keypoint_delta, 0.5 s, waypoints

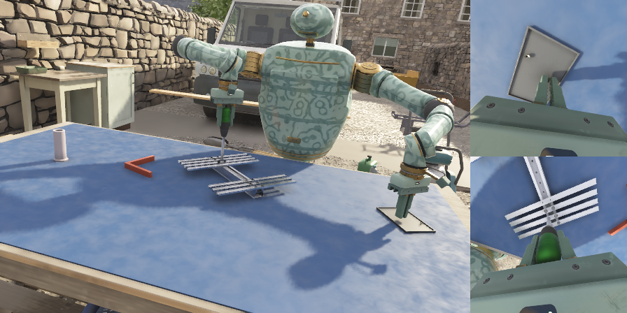R -13 278 1244, 0 100 -1, -92 0 -40, 34. L 531 431 917, 0 100 0, -92 0 -38, 7. Base. Camera 457, 3 31 95, 100 -9 0

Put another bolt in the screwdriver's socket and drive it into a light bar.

R499504500493499495510499503 L500510499495500502506500499 B500500500
